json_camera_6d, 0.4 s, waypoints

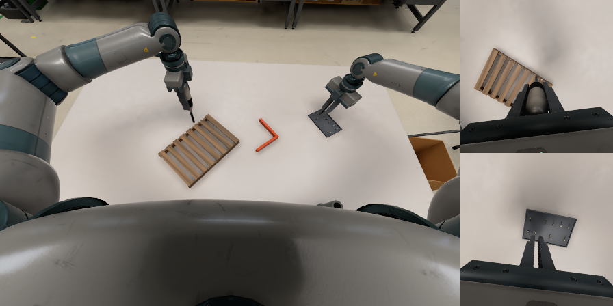R 446 -189 807, -8 42 91, 49 81 -32, 9. L -171 -202 668, -1 42 91, 6 -91 42, 36. Base. Camera 709, 0 -42 -91
{"right": {"position": [0.446, -0.189, 0.807], "rotation": [0.865, -0.420, 0.274, 0.494, 0.807, -0.324], "gripper": 0.009}, "left": {"position": [-0.171, -0.202, 0.668], "rotation": [-0.998, -0.057, 0.019, 0.060, -0.907, 0.418], "gripper": 0.036}, "base": [0.000, 0.000, 0.000]}

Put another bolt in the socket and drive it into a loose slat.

{"right": {"position": [0.481, -0.183, 0.824], "rotation": [0.929, -0.336, 0.154, 0.370, 0.843, -0.391], "gripper": 0.010}, "left": {"position": [-0.170, -0.203, 0.667], "rotation": [-0.998, -0.057, 0.019, 0.060, -0.907, 0.417], "gripper": 0.000}, "base": [0.000, 0.000, 0.000]}
